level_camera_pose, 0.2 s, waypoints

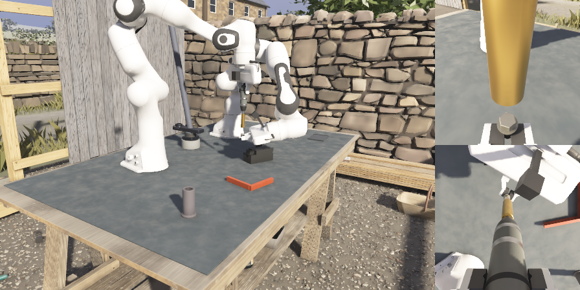R 115 146 1425, 1 100 0, 49 -1 -87, 31. L 123 354 1425, -98 19 0, 0 -1 100, 5. Camera 490, 0 27 96, 100 -2 0
R529537606501600500549499413031 L531588606402519500500499600005

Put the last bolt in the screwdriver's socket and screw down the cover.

R529539606502600500549499413000 L531588606402519500500499600000
